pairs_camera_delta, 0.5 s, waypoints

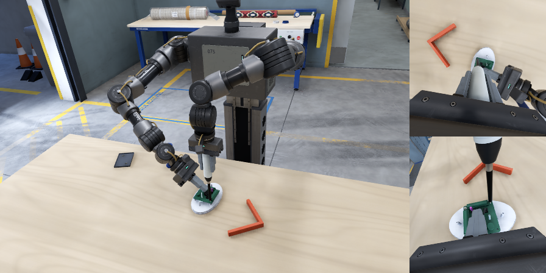R -1 204 1220, 76 66 0, -43 50 -75, 0. L 10 110 1103, 7 85 52, -90 -17 39, 30. Base. Camera 865, -7 -85 -52

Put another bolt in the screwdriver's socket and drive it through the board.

R: position x=+0 y=+8 z=+5 rotation rx=-0.5 ry=-0.4 rz=-0.1 grip=+1 | L: position x=+0 y=+3 z=+1 rotation rx=+0.0 ry=-0.3 rz=-0.2 grip=-10 | base forward=+0 left=+0 turn_left=+0.0
